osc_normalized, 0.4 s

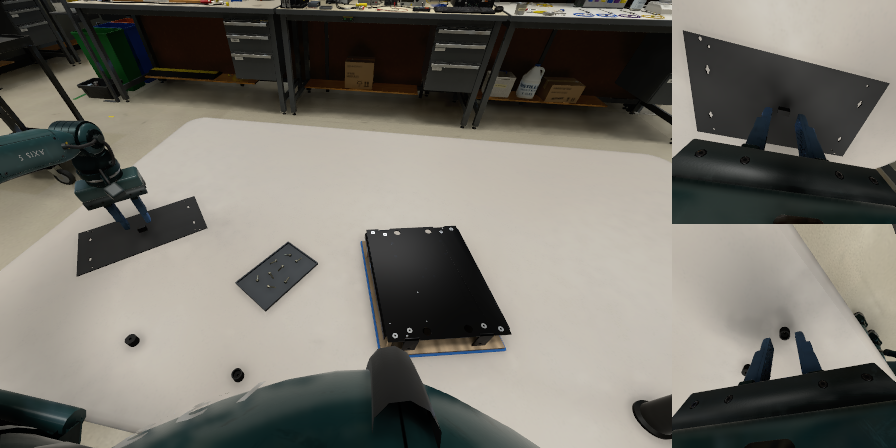R 223 -707 806, -1 0 -100, -86 51 1, 32. L 489 562 798, 0 0 -100, -67 75 0, 34. Base. Head 10 45. Camera 109 14 1254, 70 12 -71, 17 -98 0

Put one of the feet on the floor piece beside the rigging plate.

[0.000, 0.000, 0.000, 0.000, 0.000, 0.000, 0.42, -0.004, 0.003, -0.128, -0.008, -0.001, 0.009, 0.39, 0.000, 0.000, 0.000, 0.000, 0.000]
